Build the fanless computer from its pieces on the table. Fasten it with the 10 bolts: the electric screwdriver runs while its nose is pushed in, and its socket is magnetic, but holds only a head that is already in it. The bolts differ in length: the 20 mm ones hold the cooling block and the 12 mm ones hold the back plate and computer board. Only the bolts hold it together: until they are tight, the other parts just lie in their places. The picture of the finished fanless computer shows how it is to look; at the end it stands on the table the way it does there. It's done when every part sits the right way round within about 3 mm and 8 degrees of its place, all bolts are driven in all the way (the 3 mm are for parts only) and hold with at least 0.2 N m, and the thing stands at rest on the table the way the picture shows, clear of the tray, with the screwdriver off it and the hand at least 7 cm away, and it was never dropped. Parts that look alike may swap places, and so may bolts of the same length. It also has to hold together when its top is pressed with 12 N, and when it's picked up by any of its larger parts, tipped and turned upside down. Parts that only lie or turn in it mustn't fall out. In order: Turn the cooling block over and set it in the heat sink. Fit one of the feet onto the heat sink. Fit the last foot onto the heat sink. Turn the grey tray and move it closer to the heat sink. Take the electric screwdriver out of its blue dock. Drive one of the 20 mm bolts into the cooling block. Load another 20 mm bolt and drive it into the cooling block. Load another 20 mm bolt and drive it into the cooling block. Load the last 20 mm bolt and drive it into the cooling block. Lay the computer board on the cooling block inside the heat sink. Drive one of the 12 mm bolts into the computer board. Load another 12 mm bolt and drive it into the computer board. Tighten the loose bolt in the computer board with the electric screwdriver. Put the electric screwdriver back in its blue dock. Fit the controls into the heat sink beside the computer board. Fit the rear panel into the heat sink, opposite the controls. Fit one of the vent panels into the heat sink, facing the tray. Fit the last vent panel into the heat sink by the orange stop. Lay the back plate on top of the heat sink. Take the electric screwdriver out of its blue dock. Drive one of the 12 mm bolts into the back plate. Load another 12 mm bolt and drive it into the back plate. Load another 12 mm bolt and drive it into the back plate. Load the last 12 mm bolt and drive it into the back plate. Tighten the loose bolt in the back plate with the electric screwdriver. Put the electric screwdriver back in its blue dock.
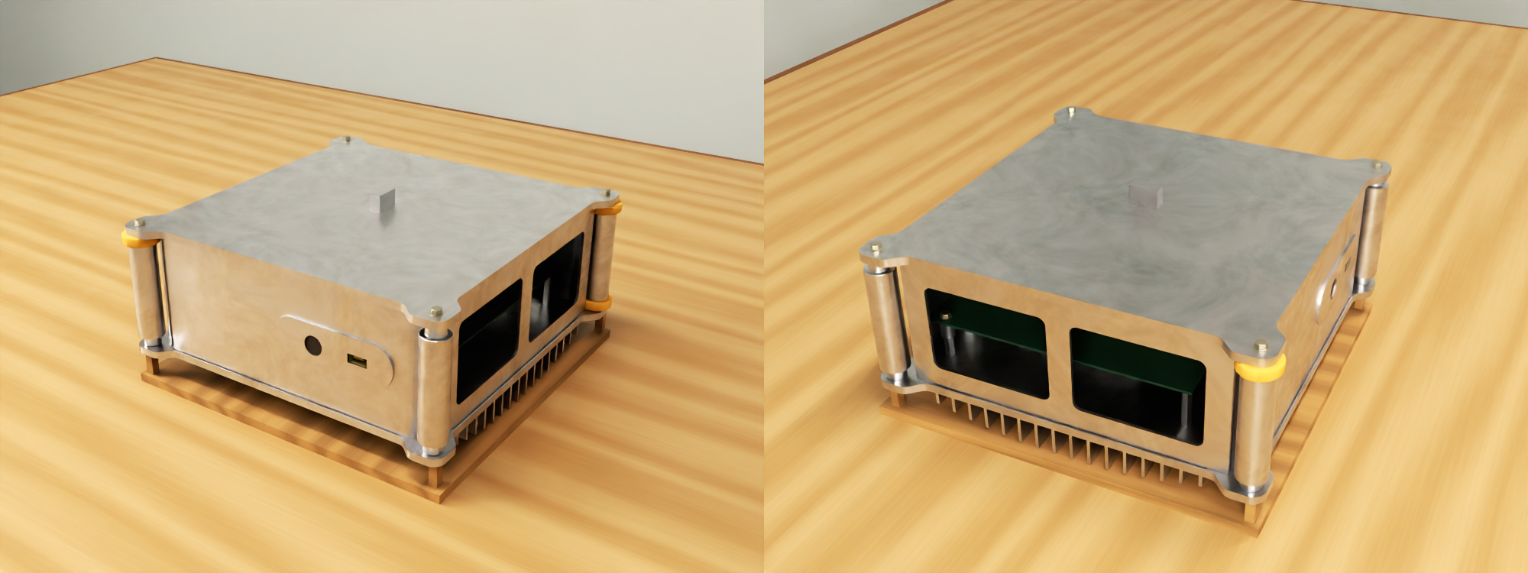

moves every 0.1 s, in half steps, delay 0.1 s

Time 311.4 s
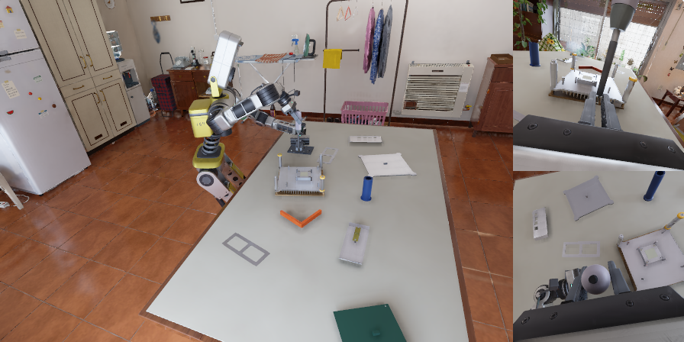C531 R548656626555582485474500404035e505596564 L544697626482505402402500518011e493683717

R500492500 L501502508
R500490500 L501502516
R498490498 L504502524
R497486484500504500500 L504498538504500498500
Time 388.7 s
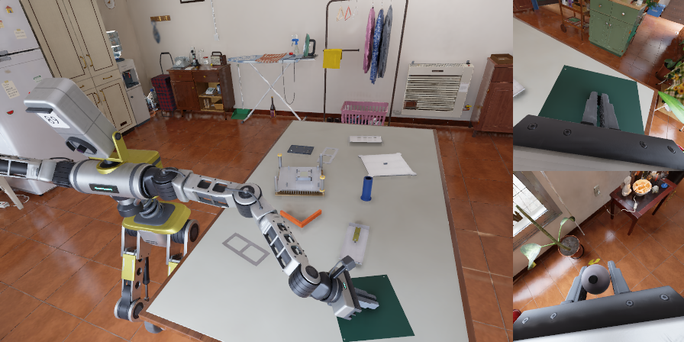C531 R265639401456582464437500578035e242602475 L562680371583556506501509400007e485634431

L398482507554542521500
L394484508556546523500
L392486508556548523500
L392486508554548521500
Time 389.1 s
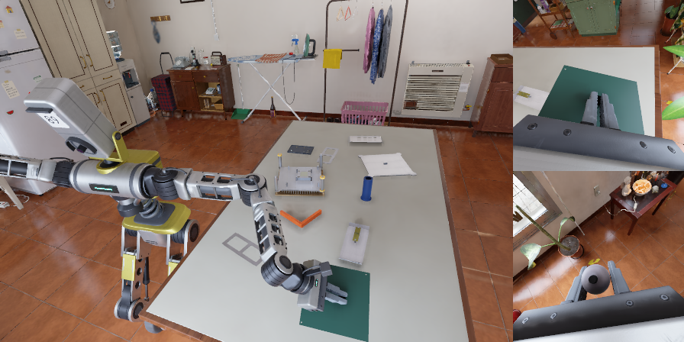C531 R265639401456582464437500578035e242602475 L541677373576565505469542415007e488632441

L392484510552550521500
L392484510550552521500
L390486508548554522500
L390488504546556522500
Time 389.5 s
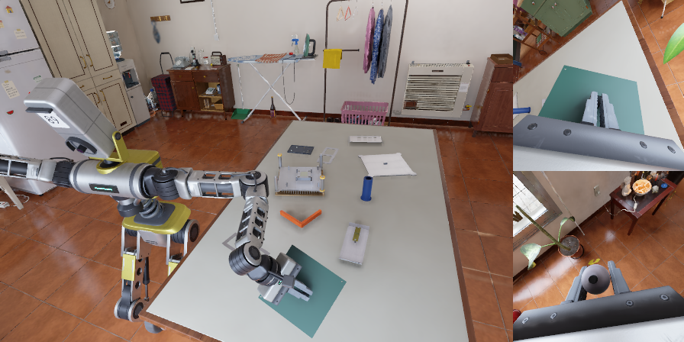C531 R265639401456582464437500578035e242602475 L518673375566575505435561454007e489631444

L390486504544558522500
L390484504542560522500
L392484506540562522500
L396482508538560521500
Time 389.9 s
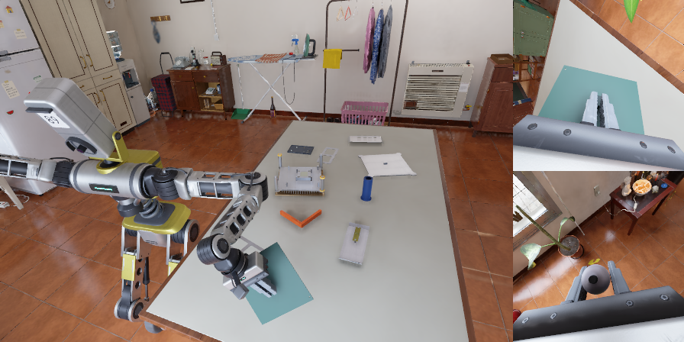C531 R265639401456582464437500578035e242602475 L494670376556583504417555506007e488631441

L426486507525542514500
L460494504513522509500
L480498502507512505500
L486498501504508504500
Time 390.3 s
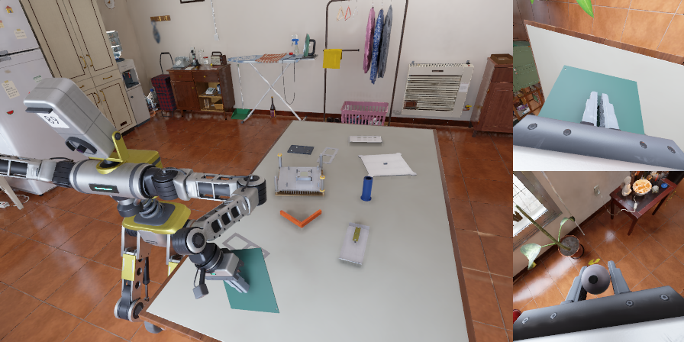C531 R265639401456582464437500578035e242602475 L479667377548588504420542542007e487631437

L486498499504508504500
L484498499504508504500
L484498501504510502500e498490496
L486498501504510502500
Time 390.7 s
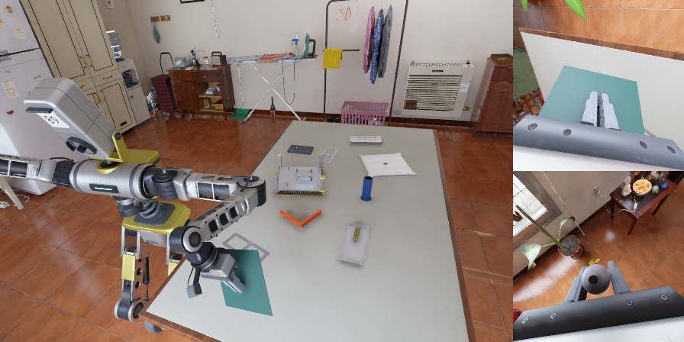C531 R265639401456582464437500578035e242602475 L476667377546589504421538548007e487631436

L486498501504508504500
L486498501504508504500
L486496501504508502500
L484498501504508502500e498490496
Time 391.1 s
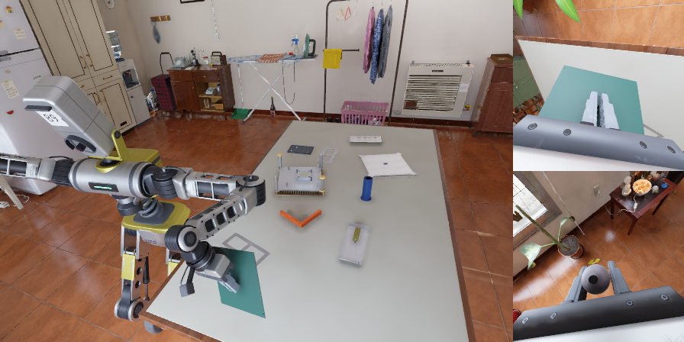C531 R265640401456582464437500578035e242601475 L472667377544590503424535555007e486630435

Re502506500 L486498501504508504500e498476498
Re502510500 L486498501504508504500e498464502
Re506508503 L482498502506512503500
L446488501513534509500e482398496
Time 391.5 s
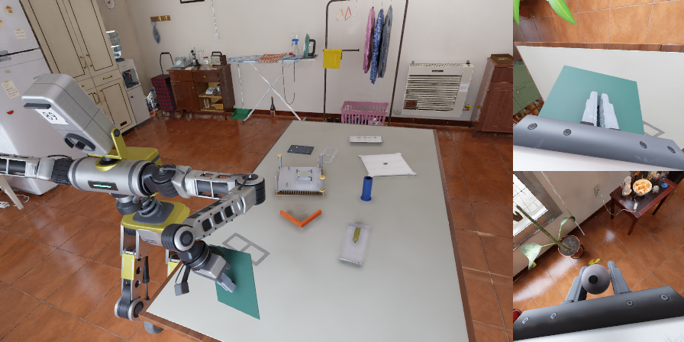C531 R265640401456582464437500578035e241602474 L470666378543590504426533559007e486628435

L398468499524562516500e462344481
L345450494530590521500
L298452491537616527500
L268460489541632532500
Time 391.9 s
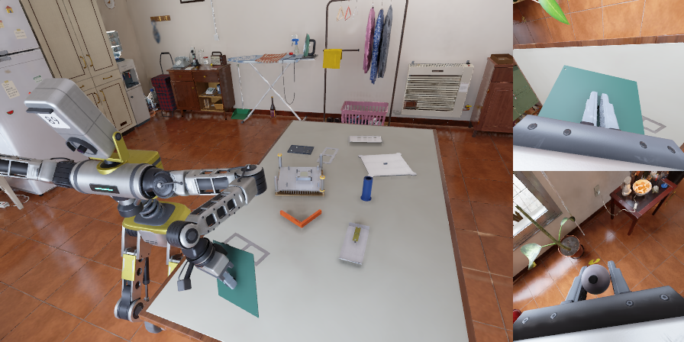C531 R265639401456582464437500578035e242602475 L471667381539592505428528563007e487620439

L258468494541638534500
L273476503535630533500
L322480509525608530500
L376478508514582525500
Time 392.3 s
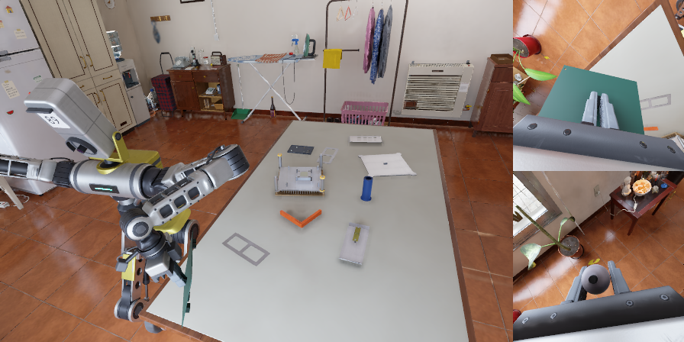C531 R265639401456582464437500578035e242602475 L433659380524597501494500600007e473598427

L396474508510572523500
L396476508506568520500
L402482505504564518500e469494465
L426488503501550516500
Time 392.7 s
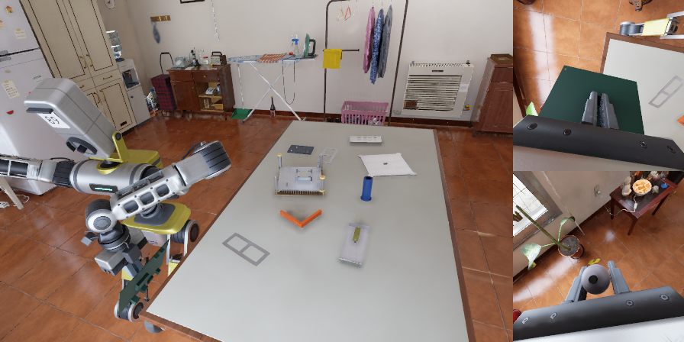C531 R265639401456582464437500578035e242602475 L407655382509600501550495587007e463591419

L454492500501532510500
L478494500499516506500
L494496499498506502500
hold
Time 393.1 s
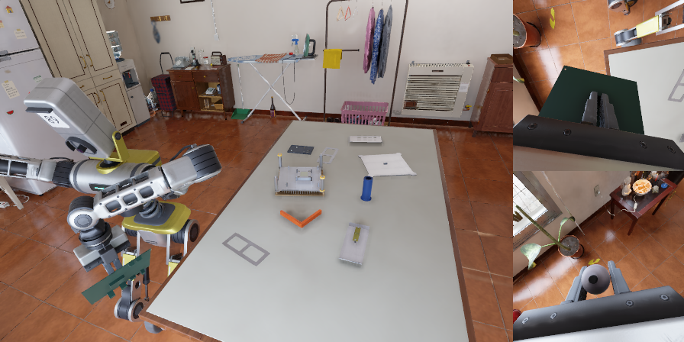C531 R265639401456582464437500578035e242602475 L395653382501600501571499570007e459591415

L502498500500500500500
hold
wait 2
B499500500
B495500499
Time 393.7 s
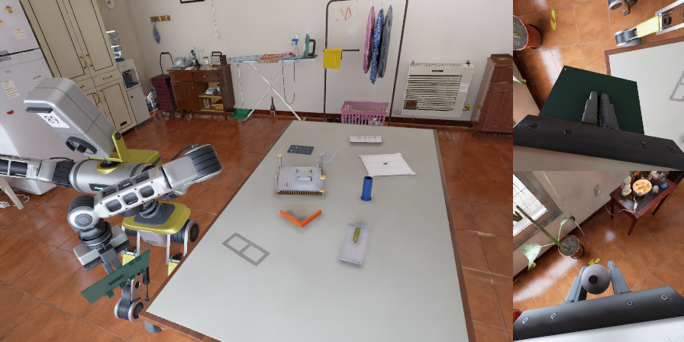C531 R265639401456582464437500578035e242602475 L396653382501600500572499570007e459591415

B489500499
R500498504 L498498500 B482500498
B476500498
R498498504 B470500497
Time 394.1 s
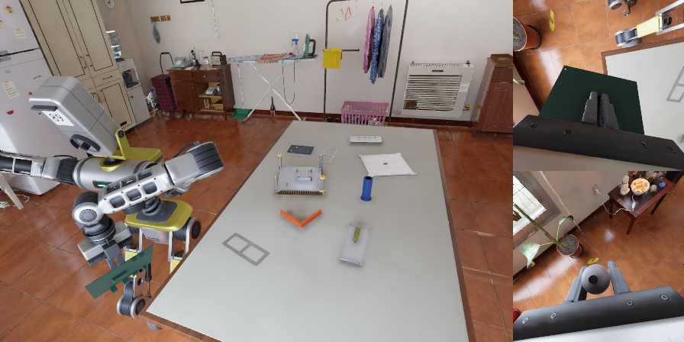C531 R266640407456582465437500578035e243602479 L396653387501600501572499569007e460591419

R498496504 L498500502 B464500496
R498496504500502500500 L498500502500502500500 B458500495
L498498500 B453500495
R500498504 B449500495
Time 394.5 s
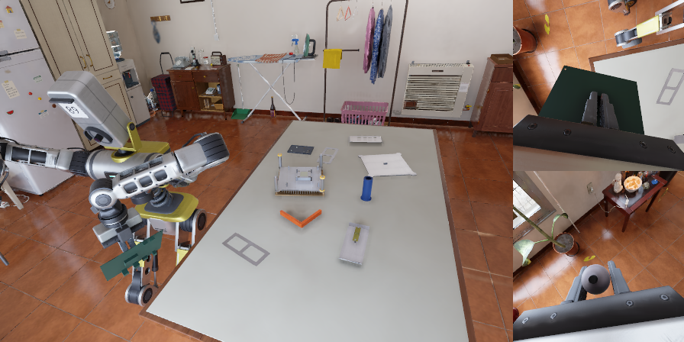C531 R269639424455582466439500579035e247602496 L399653403501600501574499568007e463591432

B445501495
L500500502 B441501494
R500498504 L498500502 B437500493
R496498504 B434500493
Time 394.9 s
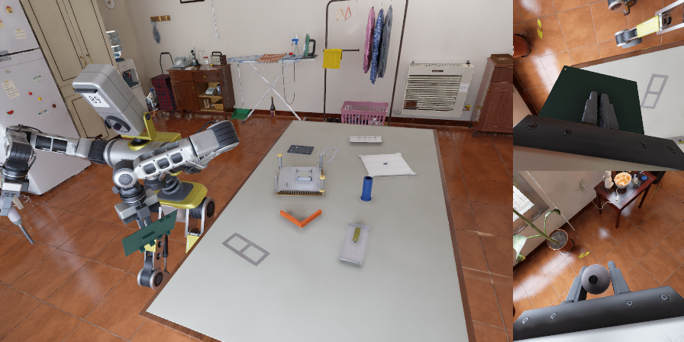C531 R275639450454582466440500580035e254602520 L405653425501600501575499566007e469591453

L496498500 B431500493
B429501493
B428501492
B427501492
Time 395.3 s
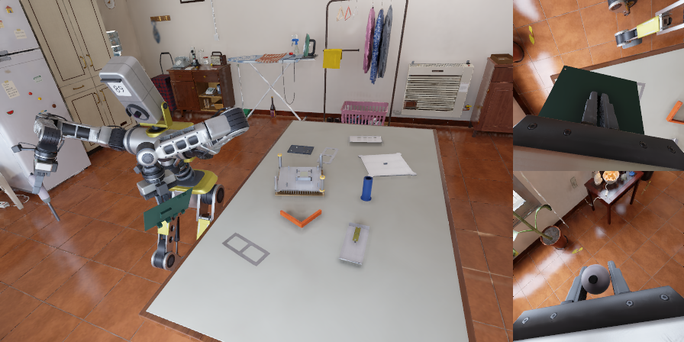C531 R282639481454582467442500581035e263603552 L411653454501600501576499565007e476590479

R500498502 B426500492
B426500492
B427500492
B428501493
